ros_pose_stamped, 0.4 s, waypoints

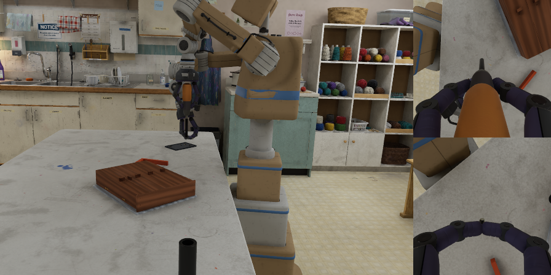R 302 13 136, -31 19 -93, 53 85 0, 0, tips 0 -7 130, 0 6 130. L 313 92 298, 0 0 -100, 92 38 0, 23, tips 0 20 146, 0 -20 145. Base. Camera 56 1544 506, 11 -97 -23, -99 -12 3
right_pose: {position: {x: 0.3015, y: 0.0128, z: 0.1361}, orientation: {x: -0.270, y: -0.945, z: -0.051, w: 0.178}}
right_gripper: {position: 0.0000}
right_thumb: {thumb_x: 0.0000, thumb_y: -0.0067, thumb_z: 0.1297}
right_index: {index_x: 0.0000, index_y: 0.0060, index_z: 0.1304}
left_pose: {position: {x: 0.3127, y: 0.0919, z: 0.2976}, orientation: {x: -0.555, y: -0.832, z: 0.000, w: 0.003}}
left_gripper: {position: 0.0234}
left_thumb: {thumb_x: 0.0000, thumb_y: 0.0198, thumb_z: 0.1457}
left_index: {index_x: 0.0000, index_y: -0.0203, index_z: 0.1455}
base: {forward: 0.0000, left: 0.0000, turn_left: 0.000}

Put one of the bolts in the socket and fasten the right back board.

right_pose: {position: {x: 0.2978, y: 0.0289, z: 0.1366}, orientation: {x: -0.423, y: -0.847, z: -0.146, w: 0.287}}
right_thumb: {thumb_x: 0.0000, thumb_y: -0.0028, thumb_z: 0.1269}
right_index: {index_x: 0.0000, index_y: -0.0020, index_z: 0.1245}
left_pose: {position: {x: 0.3126, y: 0.0914, z: 0.2985}, orientation: {x: -0.555, y: -0.832, z: -0.001, w: 0.003}}
left_gripper: {position: 0.0085}
left_thumb: {thumb_x: 0.0000, thumb_y: -0.0073, thumb_z: 0.1327}
left_index: {index_x: 0.0000, index_y: 0.0205, index_z: 0.1207}
